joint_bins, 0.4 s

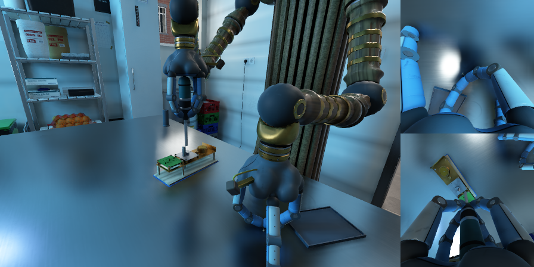R joints 10 37 -51 97 32 -116 31, 638 30 226, 2 3 -100, 94 33 3, 24, tips 0 -20 177, 21 2 178, -2 24 178, -22 0 177. L joints 56 19 -60 88 16 -97 137, 619 333 5, 0 0 -100, 67 -74 0, 0, tips 0 7 162, 133 0 168, 0 -8 162, -132 0 168. Torso joints 474. Base. Camera 945 519 345, -57 -76 -32, -80 60 1

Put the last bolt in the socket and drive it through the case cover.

128 128 128 128 128 128 128 12 128 128 128 128 128 128 128 128 128 128 128 128 126 130 129 126 130 128 128 0 128 128 128 120 128 133 128 128 128 135 128 132 128 128 128 128
